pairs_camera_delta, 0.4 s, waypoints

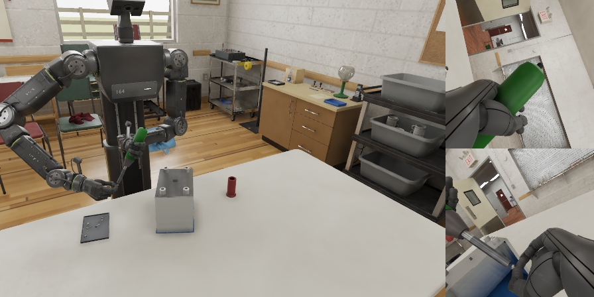R -390 142 1078, 79 6 61, 55 36 -75, 0, tips 16 35 90, 16 45 91, 6 38 52, -8 36 47, -18 35 43. L -324 -17 1010, -14 -4 -99, -95 -27 15, 0, tips 13 -45 102, 17 -65 105, 3 -39 104, -10 -50 102, -24 -51 92. Base. Camera 791, 5 -90 -44

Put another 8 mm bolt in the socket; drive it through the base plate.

R: position x=+1 y=-2 z=+0 rotation rx=-1.9 ry=+2.2 rz=-1.9 thumb thumb_x=+1 thumb_y=+5 thumb_z=-3 index index_x=+1 index_y=-4 index_z=-2 middle middle_x=+0 middle_y=-1 middle_z=+1 ring ring_x=+0 ring_y=-1 ring_z=+0 little little_x=+1 little_y=-1 little_z=+1 | L: position x=+0 y=-1 z=+0 rotation rx=+0.2 ry=+0.0 rz=+0.0 thumb thumb_x=+0 thumb_y=-25 thumb_z=-14 index index_x=+0 index_y=+8 index_z=+0 middle middle_x=+2 middle_y=+13 middle_z=-7 ring ring_x=+0 ring_y=+0 ring_z=+0 little little_x=+1 little_y=+1 little_z=+0 | base forward=+0 left=+0 turn_left=+0.0
